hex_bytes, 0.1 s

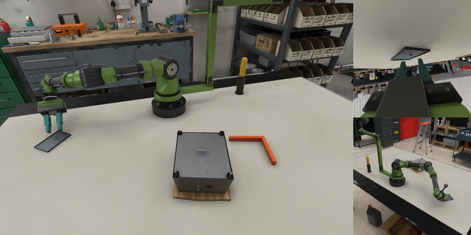R -525 464 640, 24 61 -76, 95 1 31, 32. Camera 505, -2 56 83, 100 4 0

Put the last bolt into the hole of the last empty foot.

8047FE81A800800800D6B
